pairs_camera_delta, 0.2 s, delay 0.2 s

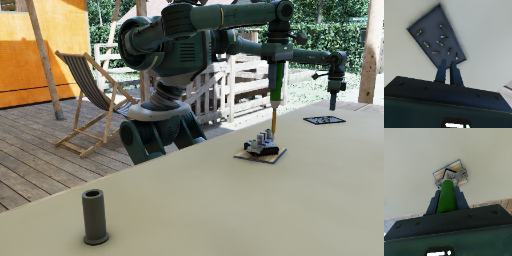R 251 -132 1052, 1 96 26, -67 20 -72, 31. L 613 -90 1527, 0 96 27, 46 -24 86, 11. Base. Camera 379, -1 -96 -26

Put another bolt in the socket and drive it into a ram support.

R: position x=+0 y=+3 z=+1 rotation rx=-0.1 ry=+0.0 rz=+0.0 grip=-31 | L: position x=-3 y=+4 z=+1 rotation rx=+0.0 ry=-0.1 rz=-0.1 | base forward=+0 left=+0 turn_left=+0.0
